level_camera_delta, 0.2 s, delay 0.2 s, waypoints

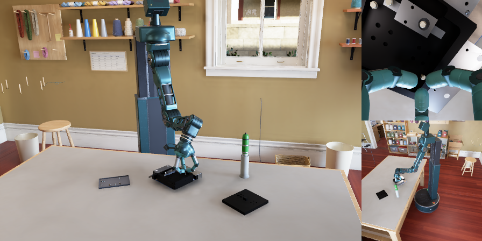R 3 736 1487, 2 100 2, 73 -3 68, 14, tips 0 -15 137, 13 8 137, -13 8 136. Base. Camera 1548, -1 30 95, 100 3 0

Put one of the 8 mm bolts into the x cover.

R500492500500500500506t500497500i503502500m497501500 B500500500
